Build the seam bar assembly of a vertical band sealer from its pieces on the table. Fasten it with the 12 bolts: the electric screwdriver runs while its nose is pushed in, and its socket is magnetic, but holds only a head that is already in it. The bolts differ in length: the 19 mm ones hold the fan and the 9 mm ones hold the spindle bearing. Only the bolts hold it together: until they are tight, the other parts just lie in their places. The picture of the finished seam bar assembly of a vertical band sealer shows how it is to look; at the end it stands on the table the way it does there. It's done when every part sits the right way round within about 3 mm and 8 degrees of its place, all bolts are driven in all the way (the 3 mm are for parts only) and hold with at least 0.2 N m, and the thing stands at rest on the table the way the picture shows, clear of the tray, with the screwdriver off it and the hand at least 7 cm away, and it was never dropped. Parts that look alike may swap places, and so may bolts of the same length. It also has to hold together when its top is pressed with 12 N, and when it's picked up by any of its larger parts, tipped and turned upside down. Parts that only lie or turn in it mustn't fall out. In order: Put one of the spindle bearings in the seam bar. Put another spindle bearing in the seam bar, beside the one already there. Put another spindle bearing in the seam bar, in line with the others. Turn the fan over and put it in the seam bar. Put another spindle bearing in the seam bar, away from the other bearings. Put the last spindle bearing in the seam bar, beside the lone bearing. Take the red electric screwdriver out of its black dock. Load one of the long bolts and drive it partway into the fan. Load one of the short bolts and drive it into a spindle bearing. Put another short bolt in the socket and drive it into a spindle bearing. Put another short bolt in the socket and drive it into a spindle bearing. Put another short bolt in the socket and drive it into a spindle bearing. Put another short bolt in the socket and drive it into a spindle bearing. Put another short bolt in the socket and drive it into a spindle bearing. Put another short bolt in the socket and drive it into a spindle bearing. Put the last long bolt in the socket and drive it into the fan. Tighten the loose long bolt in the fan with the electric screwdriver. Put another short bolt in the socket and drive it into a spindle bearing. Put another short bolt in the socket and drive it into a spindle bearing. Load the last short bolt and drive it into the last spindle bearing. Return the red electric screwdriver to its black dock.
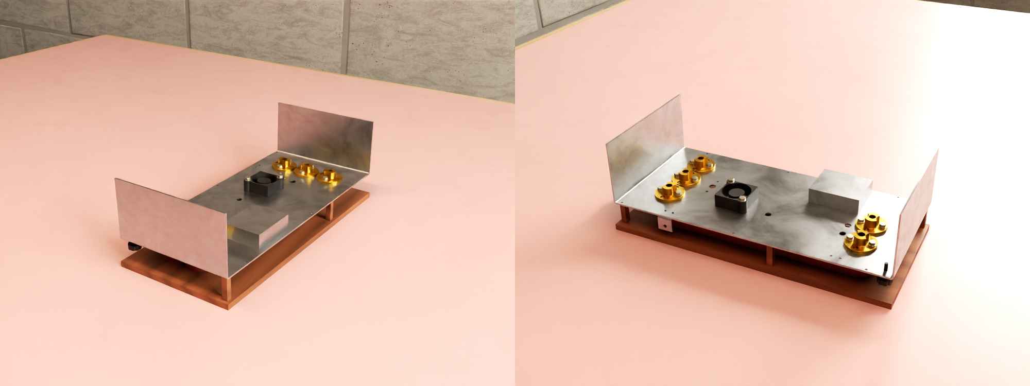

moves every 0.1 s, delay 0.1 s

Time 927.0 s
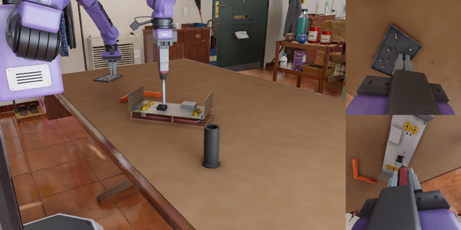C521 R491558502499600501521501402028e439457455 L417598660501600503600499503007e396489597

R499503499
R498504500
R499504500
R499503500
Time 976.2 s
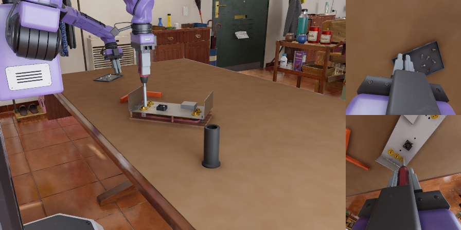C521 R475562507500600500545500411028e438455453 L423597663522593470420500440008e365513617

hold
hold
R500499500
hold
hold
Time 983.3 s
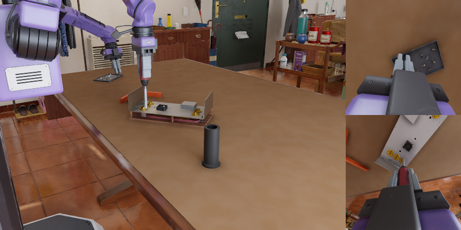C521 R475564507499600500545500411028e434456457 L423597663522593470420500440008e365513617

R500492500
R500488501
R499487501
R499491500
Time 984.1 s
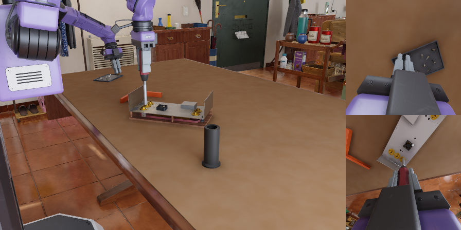C521 R475560507499600500545501411028e433455455 L423597663522593470420500440008e365513617

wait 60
L500501501500501500500
L500503501500502500500
L500505501
L500506500
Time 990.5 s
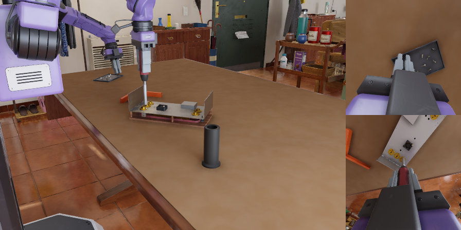C521 R475560507499600500545501411028e433455455 L423597664522593469419500441008e366514617

L500505500
L500505500
L500504500
L500504500
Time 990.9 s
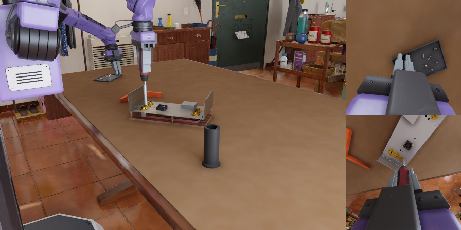C521 R475560507499600500545501411028e433455455 L423599664522593469419500442008e366515617

L500503500
L500503501
hold
hold
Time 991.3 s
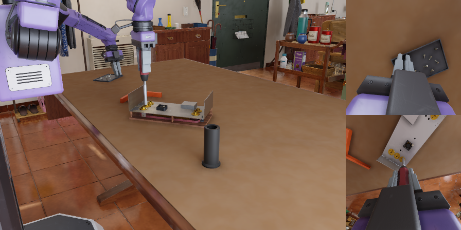C521 R475560507499600500545501411028e433455455 L423600664522593469419500442008e367516617

L500500500
hold
hold
hold
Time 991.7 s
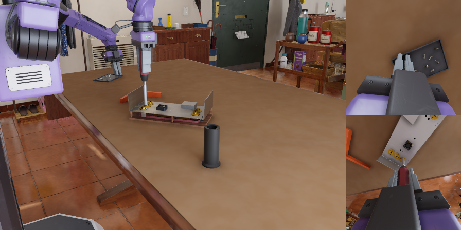C521 R475560507499600500545501411028e433455455 L423600664522593469419500442008e367515617

hold
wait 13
L500500500500500500503
L500500500500500500503
L500500500500500500496
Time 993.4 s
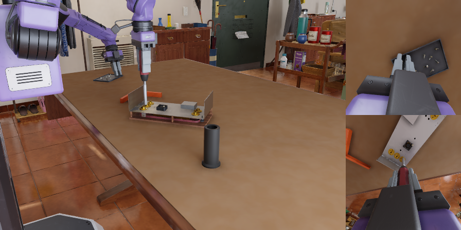C521 R475560507499600500545501411028e433455455 L423600664522593469419500442011e367515617

hold
hold
hold
L500500500500500500495
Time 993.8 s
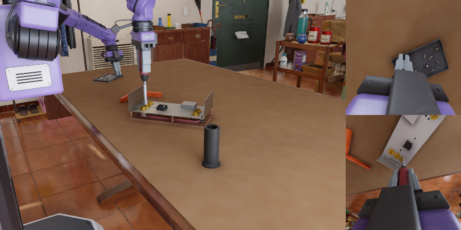C521 R475560507499600500545501411028e433455455 L423600664522593469419500442004e367515617

hold
hold
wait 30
R500499500
R502497503 L499499499
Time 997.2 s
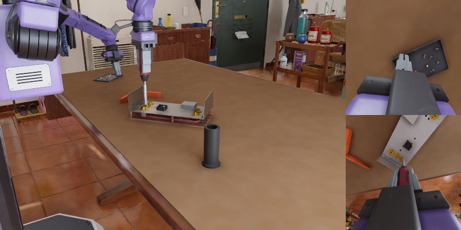C521 R475560507499600500545501411028e433455455 L423600664522593469419500442002e367515617

R505494507500501500500 L499497499
R510489514500503500500 L499494500
R516485521500504500500 L500491500
R523480529500505500500 L502488498501498501500
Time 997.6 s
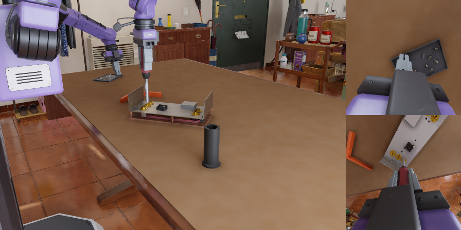C521 R478558511499600500543501410028e434456457 L423598664522593469419500442002e366514617

R528476536500506500500 L505487494502495502500
R531473540500507500500 L510487486504489503500
R531471541501508499500 L516490478506483505500
R528474538501507499500e521516520 L522492468507476508500
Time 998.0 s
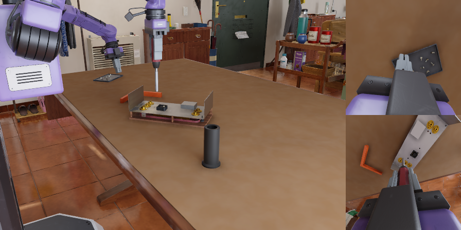C521 R487550523498600500536500407028e439460464 L426595661521594475425500434002e363508616

R525479534501507499500e524516516 L526493461509470511500
R520487527 L528494455509466514500
R516493519500504500500 L528495452509464515500
R510498511 L527495450507463516500
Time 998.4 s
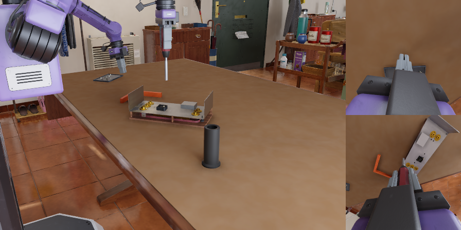C521 R495544533499600500530500405028e446465470 L435593647514599491453498412002e370493610

R505500506 L526495449506463516500
R501501502 L526495447504463517500
L526495446502463518500
L527495444500463518500
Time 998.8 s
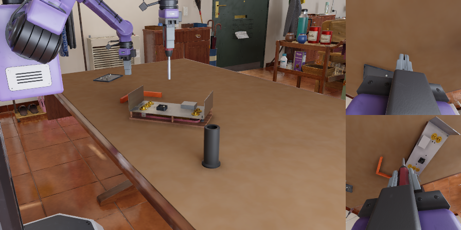C521 R496545535499600500529500404028e447466471 L443591630496600499494499400002e390483596

L528495444498463518500
L528495443496463517500
L528495442494462517500
L528494442493462516500
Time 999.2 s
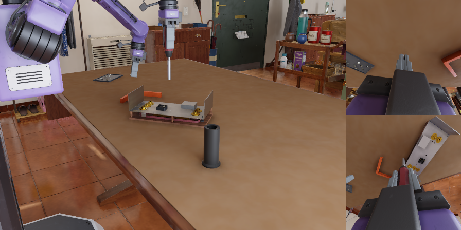C521 R496545534499600500529500404028e447466471 L452589611478597490536499407002e406485584

R500499500 L528494442491463515500
L530493442489463514500
L531492442487463513500
L532491442486463512500
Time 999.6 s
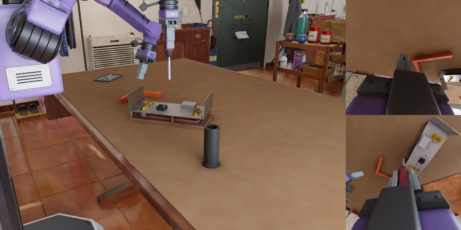C521 R496545534499600500529500404028e447466471 L462587592470590469571499429002e414492579

L532492443485462510500
L533493443484462509500
L535494443483462507500
L536494444482462505500
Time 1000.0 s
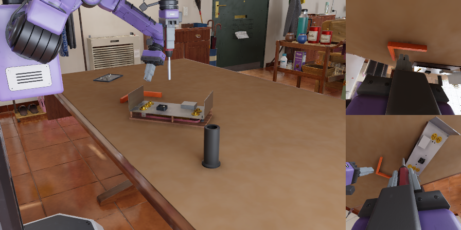C521 R496545534499600500529500404028e447466471 L473585573479580444594500465002e417498579

L537495445482462503500
L537494446482463501500
L536493447483465499500
L532493453486470498500
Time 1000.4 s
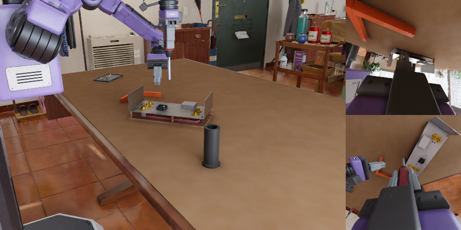C521 R496545535499600500529500404028e447466471 L485583555503567425600500505002e417498580

L527494460489475498500
L520495470493483498500
L514496478496489499500
L508498486
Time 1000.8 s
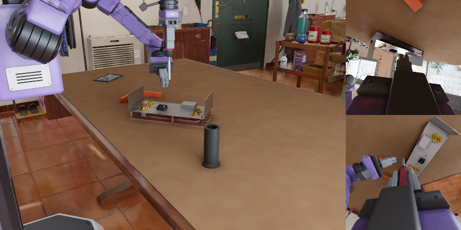C521 R496545534499600500529500404028e447466471 L492582543521559422596500527002e416497579

L504499491
L502499496500499499500
hold
hold
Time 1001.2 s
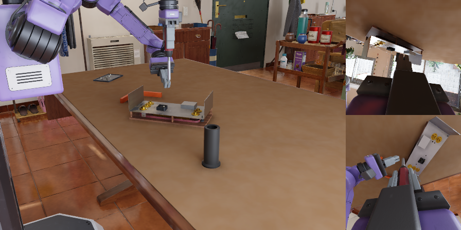C521 R496545534499600500529500404028e447466471 L494582541523558422596500529002e416496579

hold
L500500500
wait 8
R500500500
hold
hold
hold
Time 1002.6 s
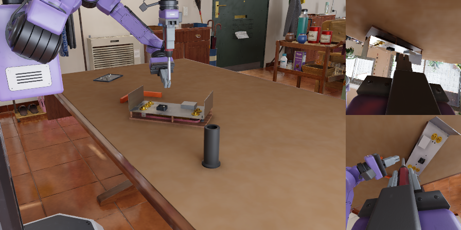C521 R496545535499600500529500404028e447466471 L494582541524558422596500529002e416496579

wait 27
R499499502
R498499504
R497500508
R496502511
R496503512
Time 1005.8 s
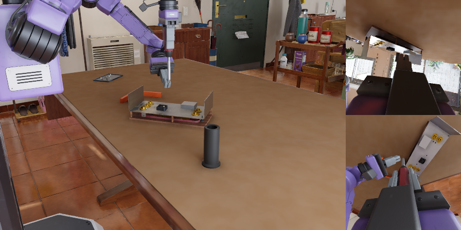C521 R496545536499600500529500404028e447467472 L494582541524558422596500529002e416496579

R496503510e503505505
R497503507
R499503503e508503498 L500499500
R500503501
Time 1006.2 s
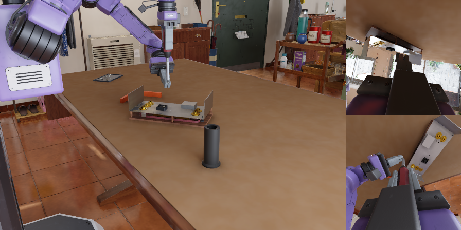C521 R494547539499600500529500404028e448469474 L494582541524558422596500529002e416496579

R500503500
hold
hold
hold
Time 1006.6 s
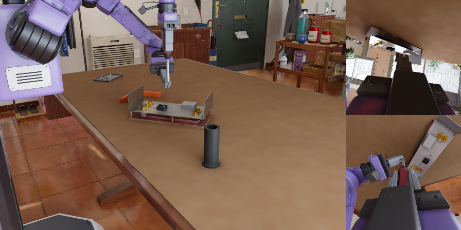C521 R494548539499600500529500404028e449469473 L494581541524558422596500529002e416496579

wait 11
R500499499500497500500
R500500499500492500500
R500500499500486500500
R500500500500481500500
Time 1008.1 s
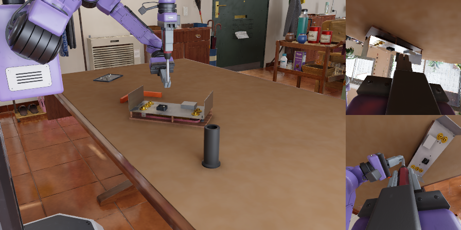C521 R495548539499600500534500406028e450469473 L494581541524558422596500529002e416496579

R500500500500478500500
R500500500500476500500
R500500499500476500500
R500499499500476500500
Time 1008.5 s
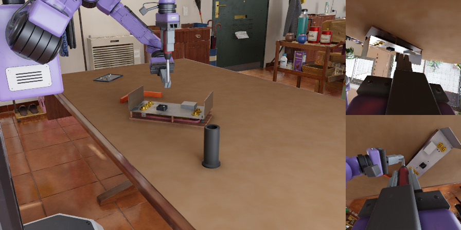C521 R495548539499600500556500417028e452469471 L494581541524558422596500529000e416496579

R500498499500476501500
R499499500500476500500
R499499500500476500500
R499499500500476500500
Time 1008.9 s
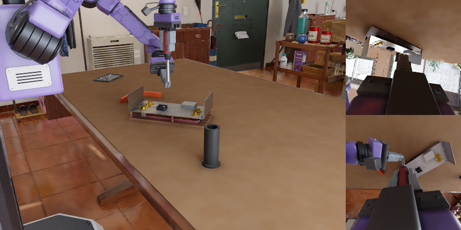C521 R495548539499600500576500435028e455470470 L494581541524558422596500529001e416496579

R500499500500476500500
R500499500500476500500
R500499500500476501500
R499499500500476500500
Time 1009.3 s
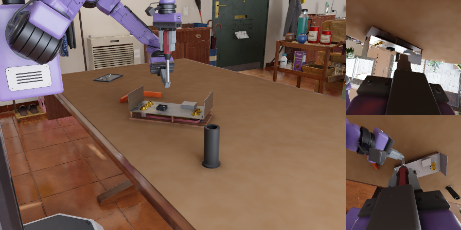C521 R495548540499600499591500458028e457471468 L494581541524558422596500529000e416496579

R499499500500476500500
R499499500500476500500
R500499500500476501500
R500499500500476501500e512506493
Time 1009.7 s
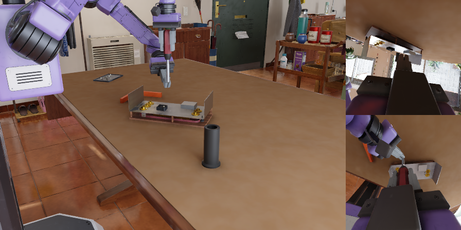C521 R495548540500600499599500485028e460472467 L494581541524558422596500529000e416496579

R500499500501476500500
R499499499501476500500
R499499499501477500500
R499499500500479500500
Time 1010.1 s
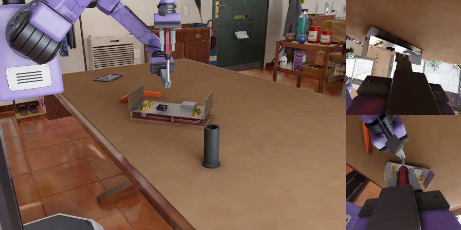C521 R495548540500600499599500512028e463473464 L494581541524558422596500529002e416496579

R500499500500484500500
hold
R500500500
R499500500
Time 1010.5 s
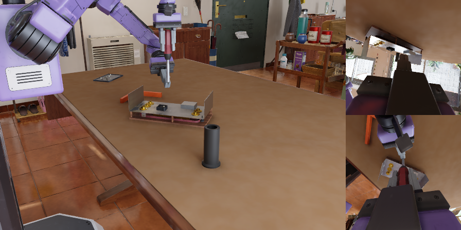C521 R495548540499600499596501529028e464474464 L494581541524558422596500529000e416496579

hold
hold
hold
hold
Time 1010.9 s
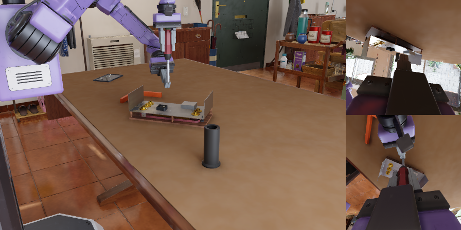C521 R495548540500600499596500529028e464474464 L494582541524558422596500529000e416496579

hold
hold
hold
hold
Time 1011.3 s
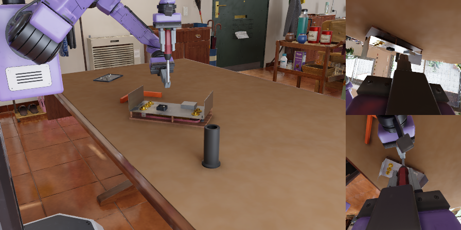C521 R495548540500600499596501529028e464474464 L494582541524558422596500529000e416496579

hold
R499500500
L500500500500500500514
R500500500 L500500499500500500510
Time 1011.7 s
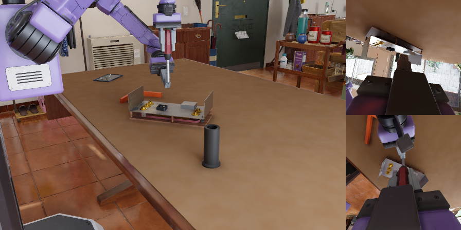C521 R495548540500600499596501529028e464474464 L494582541524558422596500529000e416496579

L499500500
hold
hold
hold
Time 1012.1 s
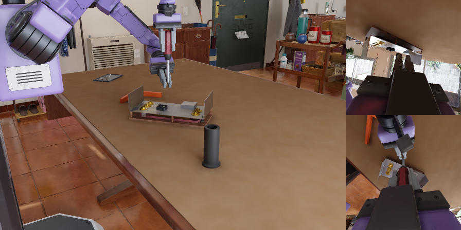C521 R495548540500600499596500529028e464474464 L494582541524558422596500529010e416496579

hold
hold
hold
hold
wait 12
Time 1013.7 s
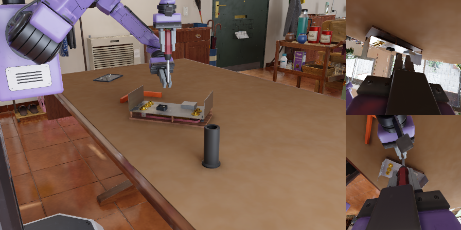C521 R495548540500600499596500529028e464474464 L494582541524558422596500529010e416496579

hold
hold
hold
hold
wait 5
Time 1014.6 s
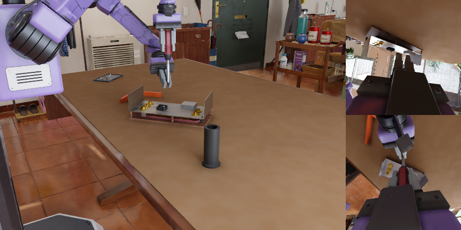C521 R495548540500600499596500529028e464474464 L494582541524558422596500529010e416496579

hold
hold
hold
hold
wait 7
